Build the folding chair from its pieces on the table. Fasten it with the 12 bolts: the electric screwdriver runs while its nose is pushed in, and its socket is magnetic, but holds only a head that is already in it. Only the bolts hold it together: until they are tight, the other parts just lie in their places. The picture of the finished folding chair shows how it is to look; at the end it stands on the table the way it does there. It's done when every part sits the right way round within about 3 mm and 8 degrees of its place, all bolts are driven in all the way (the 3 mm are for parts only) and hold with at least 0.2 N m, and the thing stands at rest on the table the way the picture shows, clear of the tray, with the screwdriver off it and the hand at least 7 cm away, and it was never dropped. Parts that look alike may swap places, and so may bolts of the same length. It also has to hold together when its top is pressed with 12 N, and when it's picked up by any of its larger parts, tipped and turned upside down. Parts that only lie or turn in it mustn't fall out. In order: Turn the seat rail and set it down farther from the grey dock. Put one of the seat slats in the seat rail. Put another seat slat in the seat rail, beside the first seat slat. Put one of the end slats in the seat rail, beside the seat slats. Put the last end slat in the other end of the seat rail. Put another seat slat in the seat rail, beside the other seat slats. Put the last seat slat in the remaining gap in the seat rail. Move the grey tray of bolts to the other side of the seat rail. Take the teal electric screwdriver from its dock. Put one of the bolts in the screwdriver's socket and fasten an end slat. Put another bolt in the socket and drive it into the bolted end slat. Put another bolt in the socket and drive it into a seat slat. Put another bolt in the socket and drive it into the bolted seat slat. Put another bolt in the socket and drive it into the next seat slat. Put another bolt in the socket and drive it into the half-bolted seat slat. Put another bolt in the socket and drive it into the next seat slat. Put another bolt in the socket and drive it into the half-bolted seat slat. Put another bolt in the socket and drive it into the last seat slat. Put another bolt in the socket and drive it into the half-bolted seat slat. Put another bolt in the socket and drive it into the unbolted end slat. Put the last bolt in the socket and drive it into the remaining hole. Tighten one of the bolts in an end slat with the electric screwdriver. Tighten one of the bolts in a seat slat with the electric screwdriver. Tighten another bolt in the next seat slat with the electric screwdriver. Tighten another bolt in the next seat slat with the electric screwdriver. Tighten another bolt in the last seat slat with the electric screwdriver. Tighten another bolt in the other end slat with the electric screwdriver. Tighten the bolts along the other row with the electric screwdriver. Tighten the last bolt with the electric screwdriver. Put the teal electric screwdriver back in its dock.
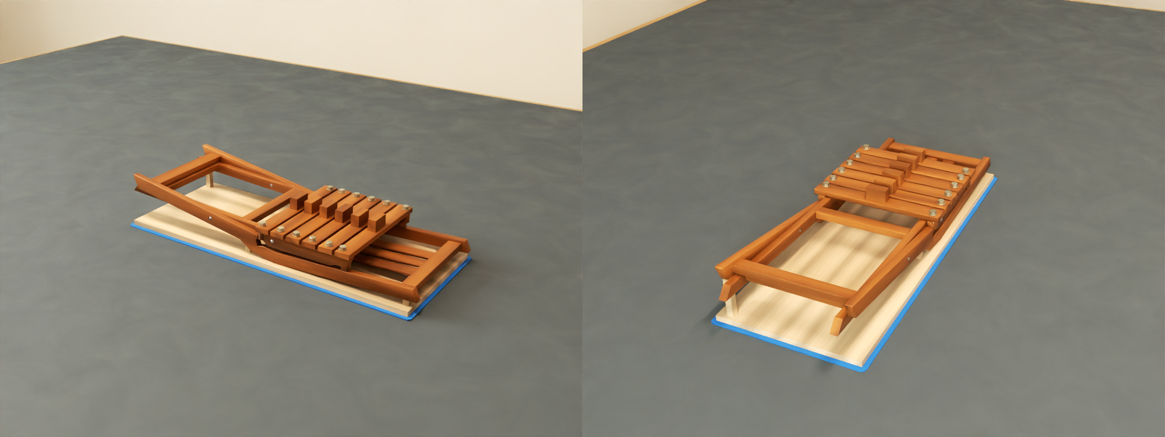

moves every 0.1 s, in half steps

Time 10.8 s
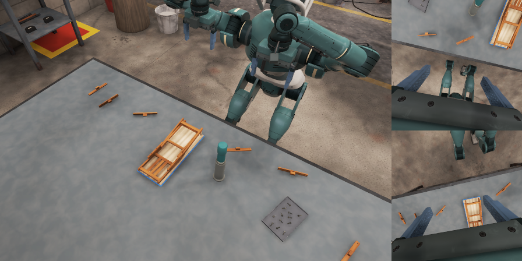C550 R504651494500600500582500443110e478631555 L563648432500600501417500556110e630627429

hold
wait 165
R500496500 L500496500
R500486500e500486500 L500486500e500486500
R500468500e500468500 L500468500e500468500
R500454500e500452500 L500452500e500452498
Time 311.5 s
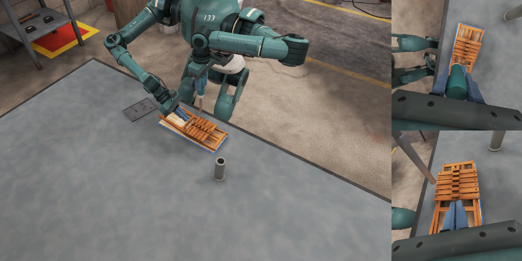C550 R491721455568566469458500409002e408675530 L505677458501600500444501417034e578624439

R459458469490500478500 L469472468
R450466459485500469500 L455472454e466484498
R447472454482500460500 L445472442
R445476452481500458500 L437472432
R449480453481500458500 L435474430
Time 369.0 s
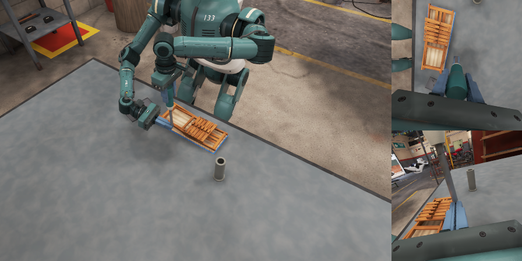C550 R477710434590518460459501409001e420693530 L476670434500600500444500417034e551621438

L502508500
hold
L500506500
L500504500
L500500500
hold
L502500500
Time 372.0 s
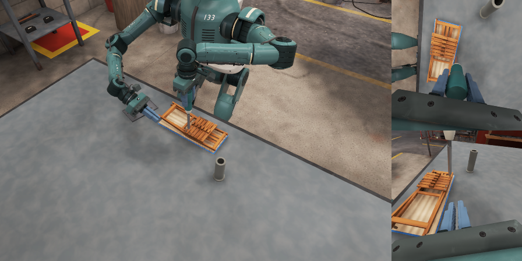C550 R459712447575552460472470409007e403681542 L495678436500600500444500417034e570625437

R413518566484472591500 L523524506
R411516568488468591500 L510512502
R411514568495464590500 L502506500
R413514568499460587500 L500500500
R413520566506460582500
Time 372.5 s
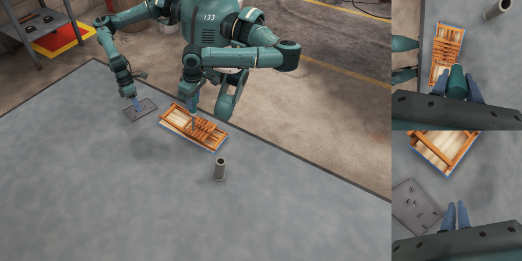C550 R436716464525591468531461413007e393662551 L498682437501600500444501417034e573627436

R418530563511462575500
R430542553515466566500
R446548541513472553500
R462548530512480537500
R476542520508488522500
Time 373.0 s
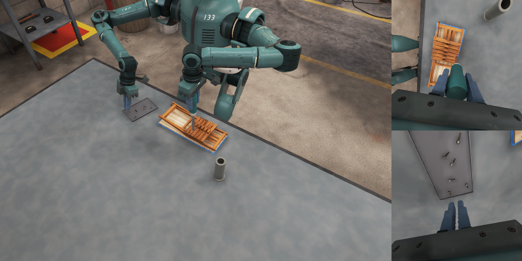C550 R419726477482596478566495425007e392659552 L498682437501600500444501417034e573627436

R488530510504496511500
R497520504
hold
hold
hold
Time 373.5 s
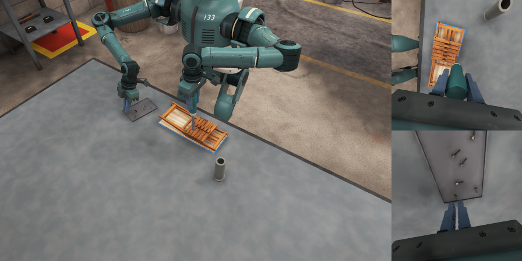C550 R418730478477595479567500426007e392660552 L498682437501600500444501417034e573627436

hold
hold
hold
hold
hold
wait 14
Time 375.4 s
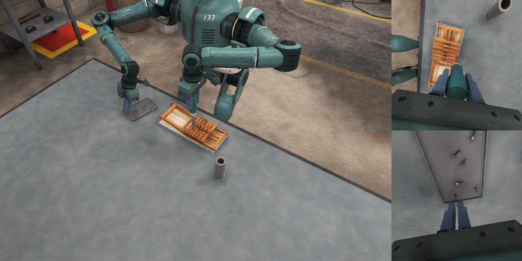C550 R418730478477595479567500426007e392660552 L498682437501600500444501417034e573627436

hold
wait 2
R500502500 L500502500
R500506500500498500500 L498504502
R500512500 L498510502
R500516498500498500500 L498516502
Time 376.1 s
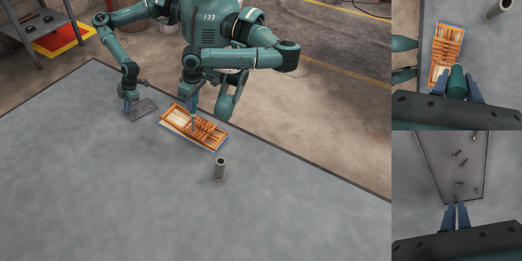C550 R418732478478595479568500427007e392661552 L497683437501600500444501417034e572628436

R500518498 L498518502
R500516498 L500516502
R500512500 L500512502
R500508500 L500508500e500498502
Re500496498 L500504500
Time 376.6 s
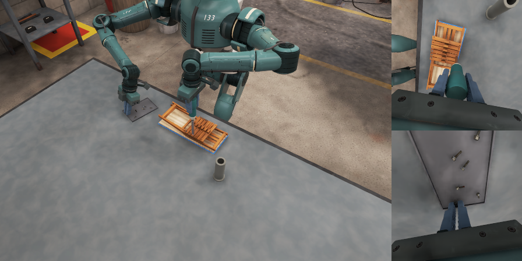C550 R418735478478595479568500427007e393663551 L497687437501600500444501417034e572629436

L500502500
hold
hold
R502502500500500500503
R502502500500500500503
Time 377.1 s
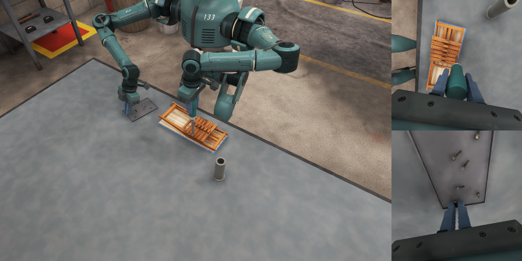C550 R418735478477595479568500427010e393662551 L497688437501600500444501417034e572628436

R502502500500500500503
R502502500500500500497
hold
hold
hold
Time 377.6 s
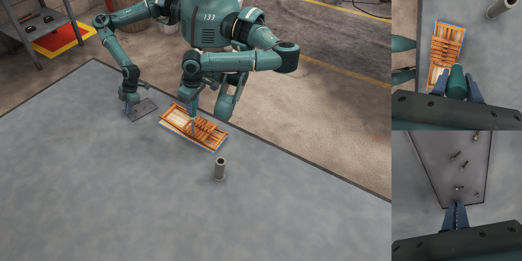C550 R418735478477595479568500427004e393662551 L497688437501600500444501417034e572628436

R502502502
R505502505
R507502505502500498500
R508502503503500496500
R506504503507500493500
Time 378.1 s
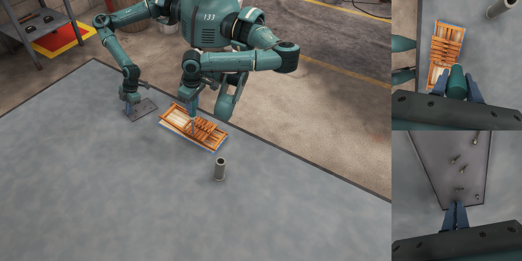C550 R419735478479596480568500427004e393662551 L497688437501600500444501417034e572628436

R506504503510498490500
R504506503515498484500
R502506500520500481500
R502506500520500479500
R500504500518500481500
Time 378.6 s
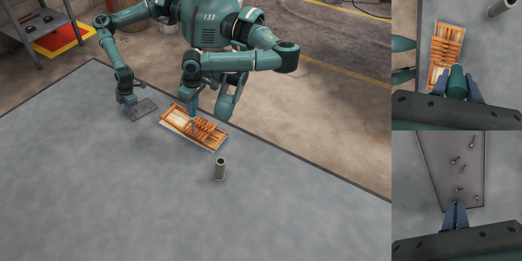C550 R420736478494600494569500427004e394662548 L497688437501600500444501417034e572628436

R500504500513500486500
R498502500510500490500
R498502500
hold
hold
R498502500500500500495
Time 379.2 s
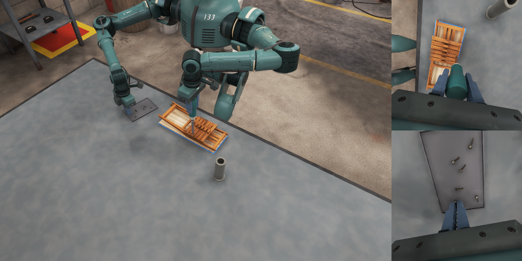C550 R420736478500600500569500427004e395662546 L497688437501600500444501417034e572628436

hold
hold
hold
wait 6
R498496500 L498500500
R498488500
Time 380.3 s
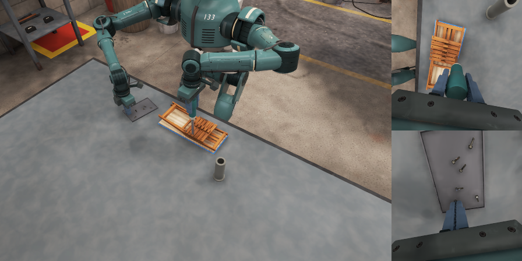C550 R419736478500600501569500427002e395662546 L497688437501600500444501417034e572628436

R500480500 L500502500
R500474500 L502504500
R498476500
R498480500
L498500500
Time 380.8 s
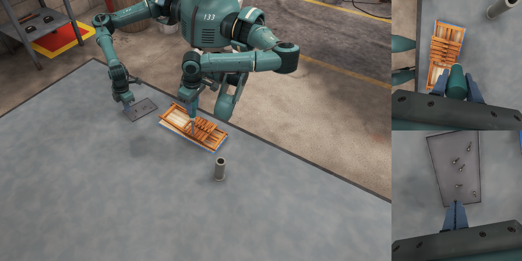C550 R419730478500600500569500427002e394660547 L497689437501600500444501417034e572629436

R500496500
hold
hold
L500500500
hold
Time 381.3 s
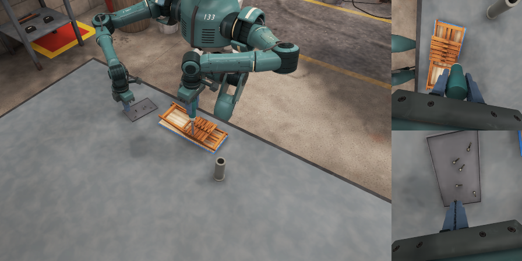C550 R419730478500600500569500427002e394660547 L497689437501600500444501417034e572629436

hold
hold
hold
hold
hold
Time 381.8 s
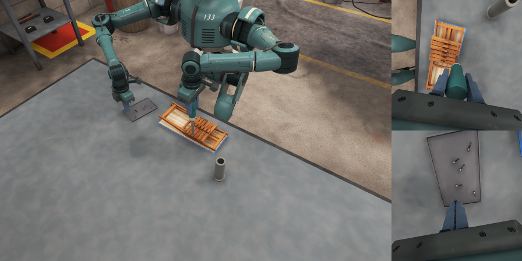C550 R419730478500600500569500427002e394660547 L497689437501600500444501417034e572629436

hold
hold
hold
R502500500 L500502500
R509492497498504498500 L500506500
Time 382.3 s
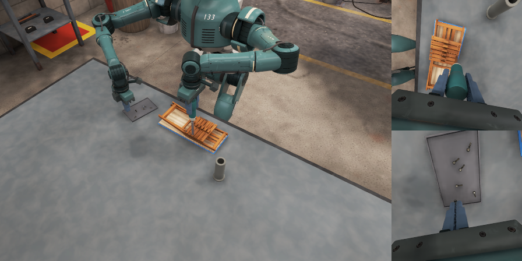C550 R420730478500600500569500427002e394660547 L497689437501600500444501417034e572629436

R519482495497510495500 L500512500
R534466490496518489500 L500512500
R551452487495524483500 L500510500
R572448480494534477500
R590452475495542471500
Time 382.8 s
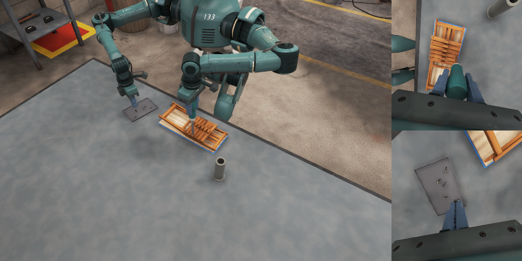C550 R433719475514599494550488414002e394658546 L497690437501600500444501417034e572629436

R600466471496546465500
R607478468497550461500
R611488468501552460500e514524480 L500508500
R615494469504552456500
R615500469506550454500
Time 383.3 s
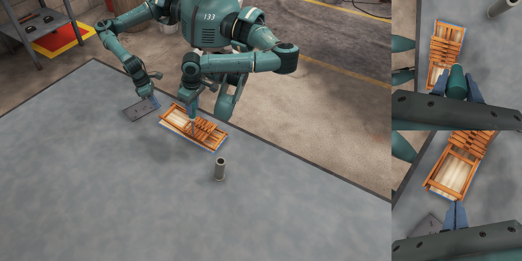C550 R462715467542589481501479402002e397664541 L497690437501600500444501417034e572629436

R613504469508548453500 L500510500
R609512468512544453500
R603520469514538456500
R588530471512530464500
R572536474509522473500e532542479
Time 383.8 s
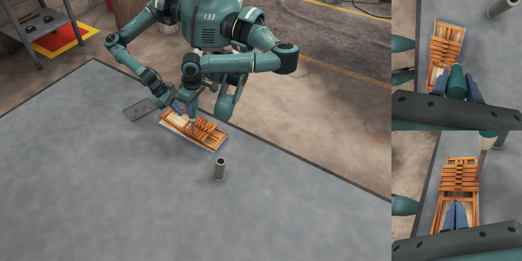C550 R488719459564571472463497407002e406677535 L497690437501600500444501417034e572629436

R550538478505514485500
R531536483501508492500
R516526489 L500508500
R507520495
R502512498 L500506500
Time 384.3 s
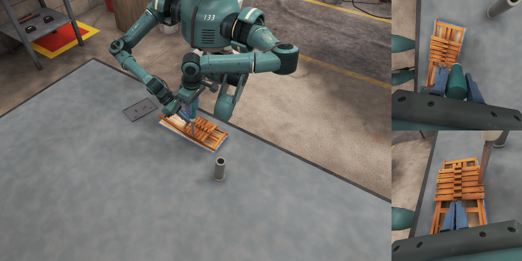C550 R494726456567568469458500409002e411683532 L497690437501600500444501417034e572630436

R500508500 L500502500
R498506500502500500500 L500500500
L500500498
hold
hold
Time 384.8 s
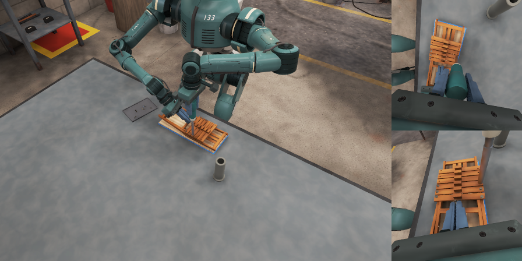C550 R494726456567568470458501409002e411683532 L497689437501600500444501417034e572630436

L500502500
hold
hold
hold
hold
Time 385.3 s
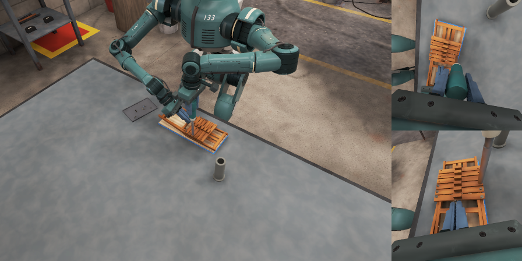C550 R494726456567568470458501409002e411683532 L497689437501600500444501417034e572630436

hold
hold
hold
hold
hold
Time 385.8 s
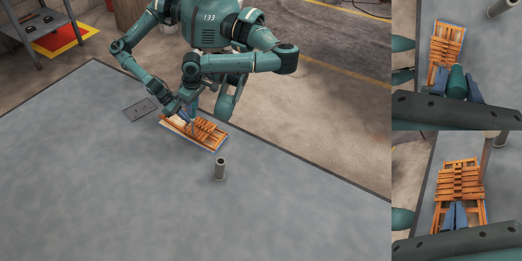C550 R494726456567568470458501409002e411683532 L497689437501600500444501417034e572630436

L500508500
L500512500
hold
L500508498
L500508498
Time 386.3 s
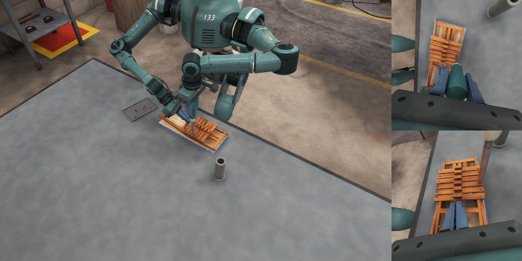C550 R494726456567568470458501409002e411683532 L497690437501600500444501417034e572630436

hold
L500508500
hold
L500508500
hold
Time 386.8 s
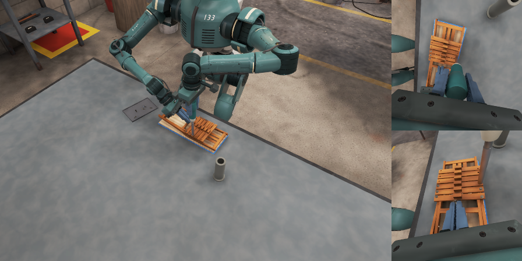C550 R494726456567568470458501409002e411683532 L497690437501600500444500417034e572630436

hold
L500504500
L500500500
L500498500
hold
